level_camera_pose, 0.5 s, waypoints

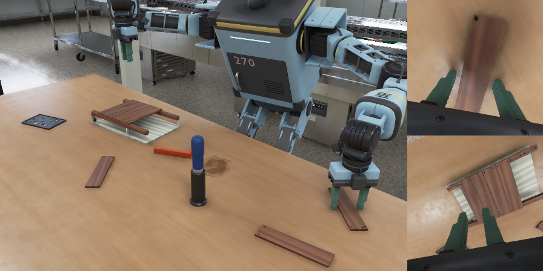R -297 365 1427, 1 100 0, 64 0 -77, 24. L 381 607 809, 1 100 1, 100 -1 1, 60. Base. Camera 619, 0 44 90, 100 0 0
R426591607501600500564500423024 L595652452501600501600499501060 B500500500

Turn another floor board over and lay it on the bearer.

L595651452501600501600499501035
